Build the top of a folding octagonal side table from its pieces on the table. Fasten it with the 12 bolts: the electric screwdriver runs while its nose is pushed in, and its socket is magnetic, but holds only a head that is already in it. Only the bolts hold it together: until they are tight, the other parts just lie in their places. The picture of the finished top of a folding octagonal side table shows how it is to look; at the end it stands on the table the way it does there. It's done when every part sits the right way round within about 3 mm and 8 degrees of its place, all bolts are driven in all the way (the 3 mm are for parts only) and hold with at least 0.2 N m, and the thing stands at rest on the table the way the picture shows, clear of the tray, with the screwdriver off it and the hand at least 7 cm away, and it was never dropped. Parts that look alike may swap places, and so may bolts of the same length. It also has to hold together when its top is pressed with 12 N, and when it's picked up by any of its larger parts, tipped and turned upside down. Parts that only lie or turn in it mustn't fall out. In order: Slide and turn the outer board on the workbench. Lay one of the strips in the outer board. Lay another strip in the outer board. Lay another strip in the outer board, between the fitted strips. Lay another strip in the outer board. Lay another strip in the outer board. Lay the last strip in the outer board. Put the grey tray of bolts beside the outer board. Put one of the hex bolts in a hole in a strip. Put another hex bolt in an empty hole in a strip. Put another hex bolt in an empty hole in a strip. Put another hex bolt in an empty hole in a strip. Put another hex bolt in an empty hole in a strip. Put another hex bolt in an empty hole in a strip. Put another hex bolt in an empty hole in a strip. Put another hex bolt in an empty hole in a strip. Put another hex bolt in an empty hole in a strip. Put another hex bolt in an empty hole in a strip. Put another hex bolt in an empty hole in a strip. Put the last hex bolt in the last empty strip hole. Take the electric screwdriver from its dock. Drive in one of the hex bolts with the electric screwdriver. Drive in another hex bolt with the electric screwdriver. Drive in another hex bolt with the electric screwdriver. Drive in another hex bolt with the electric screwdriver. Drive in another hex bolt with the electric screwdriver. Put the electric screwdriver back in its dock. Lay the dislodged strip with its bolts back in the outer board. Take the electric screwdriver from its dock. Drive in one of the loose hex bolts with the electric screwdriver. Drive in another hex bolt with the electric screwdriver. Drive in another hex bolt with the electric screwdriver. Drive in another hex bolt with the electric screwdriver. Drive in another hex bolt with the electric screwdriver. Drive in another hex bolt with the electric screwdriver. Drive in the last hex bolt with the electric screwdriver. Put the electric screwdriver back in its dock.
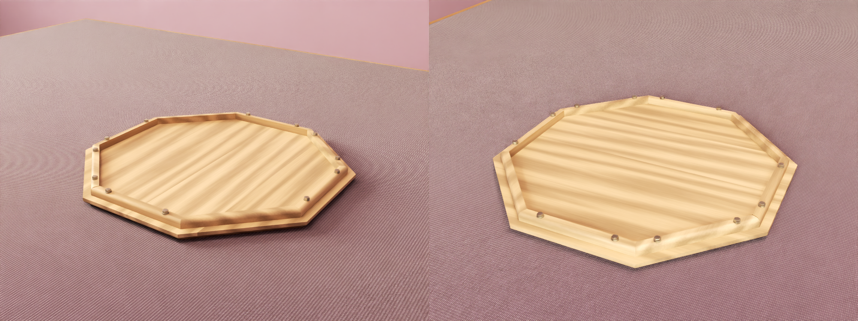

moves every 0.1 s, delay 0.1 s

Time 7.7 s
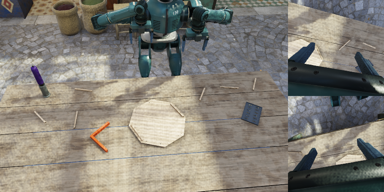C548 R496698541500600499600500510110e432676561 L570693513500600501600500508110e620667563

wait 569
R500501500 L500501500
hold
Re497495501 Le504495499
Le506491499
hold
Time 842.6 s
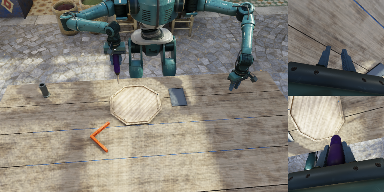C548 R470704494500600500400500491033e403659526 L633740483500600499409499458030e643654550

R553498501e537493465
R551501503
R551499501
R550503502
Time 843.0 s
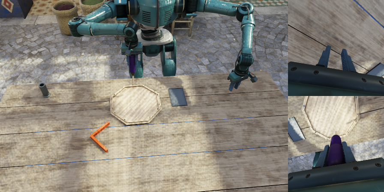C548 R492704494501600500400501491033e419658512 L633740483499600499409499458030e642654550

R550502501
R550502500
R543506500e539499485
R533511500 Le500503501
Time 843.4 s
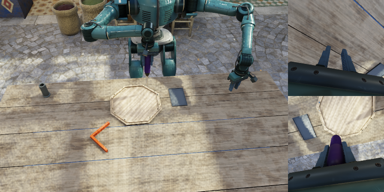C548 R510705494501600500400501490033e438658503 L633740483500600499409499458030e642654550

R518514500e516505495
R507515500
R501510500
R500508501
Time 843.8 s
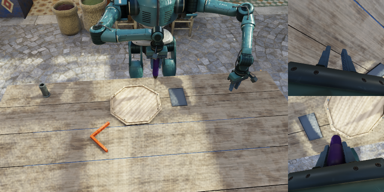C548 R517712494501600500400501491033e442660502 L633740483500600499409499458030e642654550

R500502500
hold
hold
hold
hold
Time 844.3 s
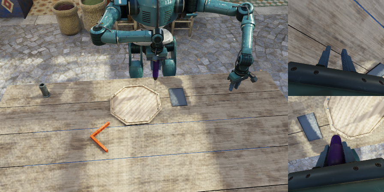C548 R517713494501600500400501490033e442661502 L633740483499600499409499458030e642654550

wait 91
R500503500
R499508500
R498512500
R499512499
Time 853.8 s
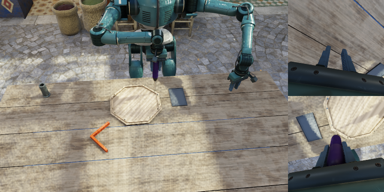C548 R517716494501600500400501491033e442663502 L633740483499600499409499458030e642654550

R500510500
R500507500 L500500500500500500470
R500505500 L496500501499502500500e501504502
R500506500e500502500 L491501501499506500500
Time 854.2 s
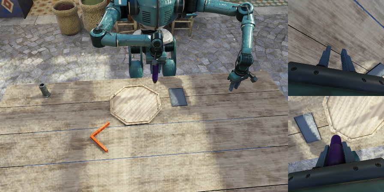C548 R517720494502600500400502490033e442665502 L632740483499600498409499459015e643654551

R500508500 L483501503498512499500e504507506
R499508500 L473500503496519499500
R499508500 L465503508494526498500
L458501509493531498500
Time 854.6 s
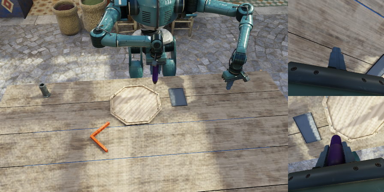C548 R517721494501600500400501490033e442665502 L620740486500600492401500489000e644656553

R499506500 L454503511493533497500
L453504511493533496500
L453505513493533495500e497498494
L453505515493533495500
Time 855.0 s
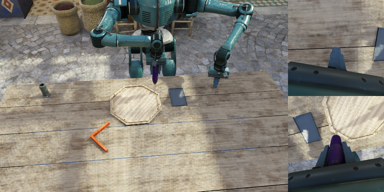C548 R517721494501600500400501490033e442665502 L603742490501598483405506531000e644656552

L454504515493532494500
L454505515493532493500
R499506500 L454505515493532492500
L453504515494531491500e485508477
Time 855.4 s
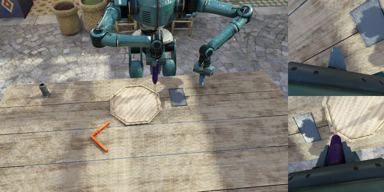C548 R517721494501600500400501490033e442665502 L582744497500596471435522573000e640657546

L453505515494530491500
R499506500 L453506514493530490500
L452506513493530489500
L452508512493530488500
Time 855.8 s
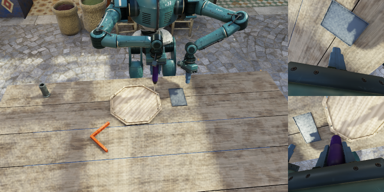C548 R517721494501600500400501490033e442666502 L564746501500593463470536589000e629660533

L452508509493530488500e451506461
R500506499e501499500 L451508507493529487500
L450508504493528486500
L450508502493528486500
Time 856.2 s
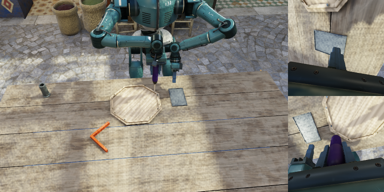C548 R517721494501600500400501490033e442665502 L544749504500588453517546587000e606663517

R499506500 L450508498494528485500
L450507495493527485500
L451507491493526485500
R499506500 L452507489493525485500
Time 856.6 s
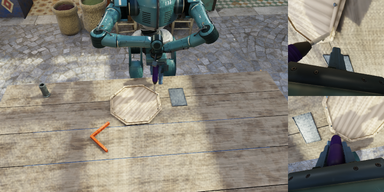C548 R517722494501600500400501490033e442665502 L522752502499583445558545567000e581664511

L452506486494523484500
L452507484494522485500e455508504
R499506499 L459507485495519487500e472520505
L468508488496516490500e485526506
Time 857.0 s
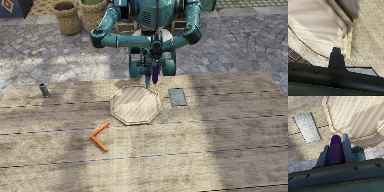C548 R517722494501600500400501490033e442665502 L503755496498579438585534541000e562668512

R500506500 L481510492497510493500e493524505
L491512496498505497500
L499512499e501514502
R499506500 L501507499
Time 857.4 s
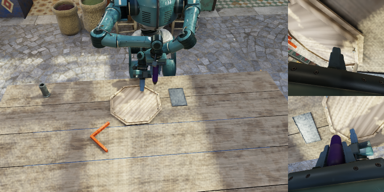C548 R517722494501600500400501490033e442665502 L497759494497577436590529532000e560676514

L501505499
R499506500 L501505500
L501506500
R499506500 L501507500
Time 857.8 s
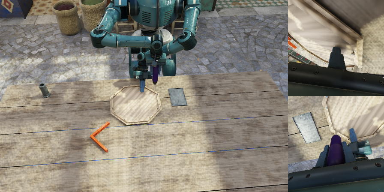C548 R517722494501600500400501490033e442665502 L497760494497577436590530531000e560677514

L501508500
hold
hold
hold
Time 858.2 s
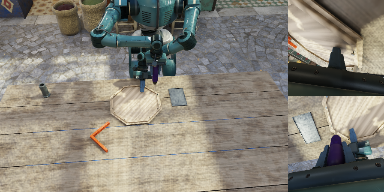C548 R517722495501600500400501490033e442666502 L497760494497576435590530531000e560677514

hold
hold
hold
hold
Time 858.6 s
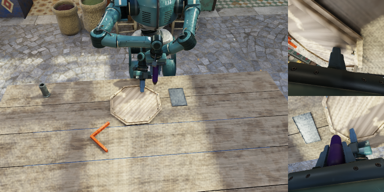C548 R517722494501600500401501490033e442666502 L497760494497576435590530531000e560677514

hold
hold
hold
hold
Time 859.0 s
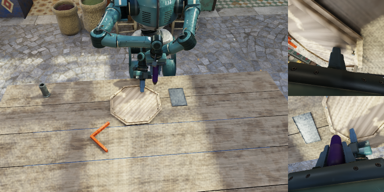C548 R517722494501600500400501490033e442666502 L497760494497576435590530531000e560677514

hold
hold
hold
hold
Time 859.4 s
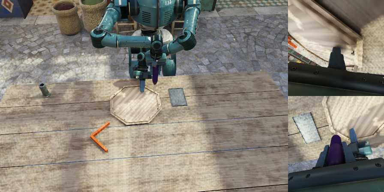C548 R517722494501600500400501490033e442666502 L497760494497576435590530531000e560677514

hold
hold
hold
hold
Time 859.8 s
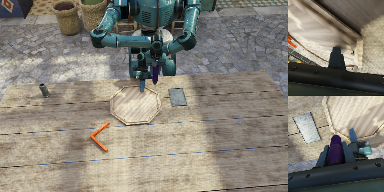C548 R517722494501600500400501490033e442666502 L497760494497576435590530531000e560677514

hold
hold
hold
hold
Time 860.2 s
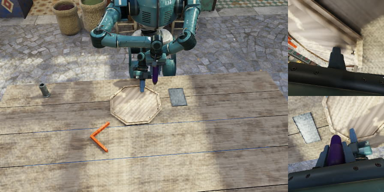C548 R517722494501600500400501490033e442666502 L497760494497576435590530531000e560677514

hold
hold
hold
hold
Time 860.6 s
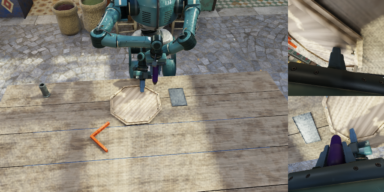C548 R517722494501600500400501490033e442666502 L497760494497576435590530531000e560677514

hold
hold
hold
hold
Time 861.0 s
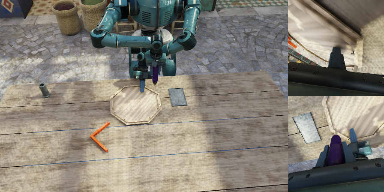C548 R517722494501600500400501490033e442666502 L497760494497576435590530531000e560677514

hold
hold
hold
hold
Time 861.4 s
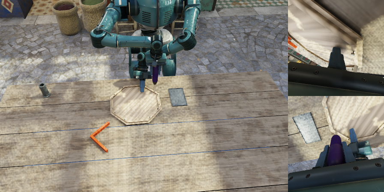C548 R517722494501600500400501490033e442666502 L497760494497576435590530531000e560677514

hold
hold
hold
hold
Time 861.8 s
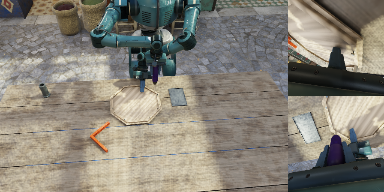C548 R517722494501600500400501490033e442666502 L497760494497576435590530531000e560677514

hold
hold
hold
hold
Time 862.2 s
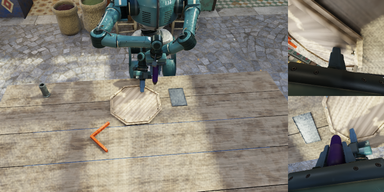C548 R517722494501600500400501490033e442666502 L497760494497576435590530531000e560677514

hold
hold
hold
hold
hold
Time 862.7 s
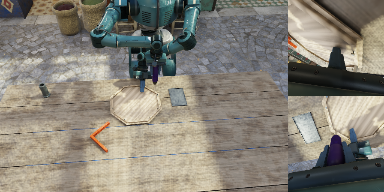C548 R517722494501600500400501490033e442666502 L497760494497576435590530531000e560677514

hold
hold
hold
hold
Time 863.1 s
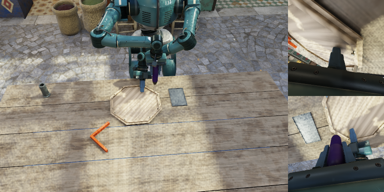C548 R517722494501600500400501490033e442666502 L497760494497576435590530531000e560677514

hold
hold
hold
hold
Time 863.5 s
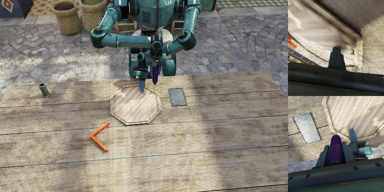C548 R517722494501600500400501490033e442666502 L497760494497576435590530531000e560677514

hold
hold
hold
hold
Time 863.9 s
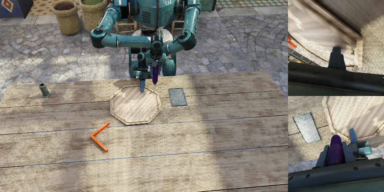C548 R517722494501600500400501490033e442666502 L497760494497576435590530531000e560677514

hold
hold
hold
hold
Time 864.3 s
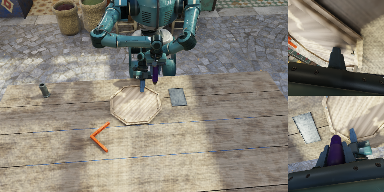C548 R517722494501600500400501490033e442666502 L497760494497576435590530531000e560677514

hold
hold
hold
hold
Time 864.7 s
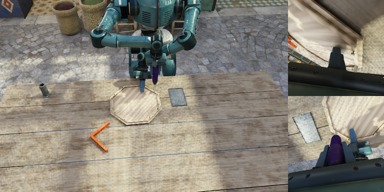C548 R517722494501600500400501490033e442666502 L497760494497576435590530531000e560677514

hold
R499502500
R499497499
R499489498
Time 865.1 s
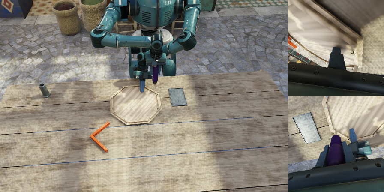C548 R517721495501600500400501490033e442665502 L497760494497576435590530531000e560677514

R500481497
R504476491
R510483482
R511491479
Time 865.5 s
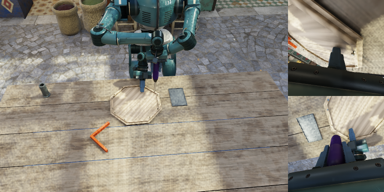C548 R519714491501600500400501490033e444662502 L497760494497576435590530531000e560677514

R509495484
R505497491
R502498496
hold
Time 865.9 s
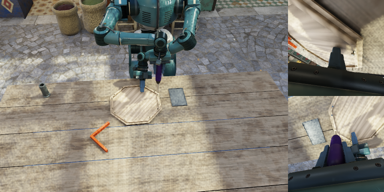C548 R521713486501600500400501490033e447661501 L497760494497576435590530531000e560677514

hold
hold
hold
hold
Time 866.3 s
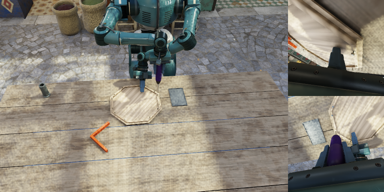C548 R521713487501600500400501490033e447661501 L497760494497576435590530531000e560677514

hold
hold
hold
hold
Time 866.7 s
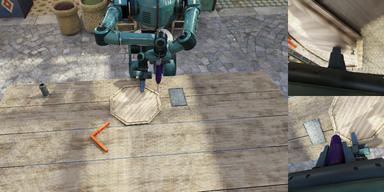C548 R521713487501600500400501490033e447661501 L497760494497576435590530531000e560677514

hold
hold
hold
hold
hold
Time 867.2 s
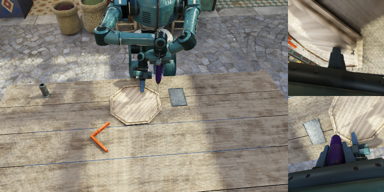C548 R521713487501600500400501490033e447661501 L497760494497576435590530531000e560677514

hold
hold
hold
hold
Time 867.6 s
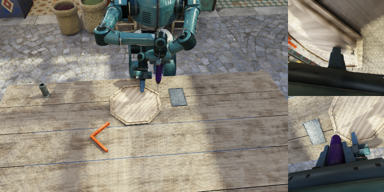C548 R521713487501600500400501490033e447661501 L497760494497576435590530531000e560677514

hold
hold
hold
hold
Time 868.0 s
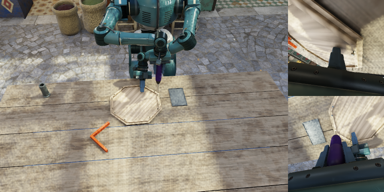C548 R521713487501600500400501490033e447661501 L497760494497576435590530531000e560677514

hold
hold
hold
hold
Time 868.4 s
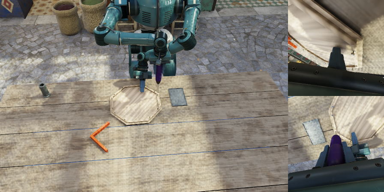C548 R521713487501600500400501490033e447661501 L497760494497576435590530531000e560677514

hold
hold
hold
hold
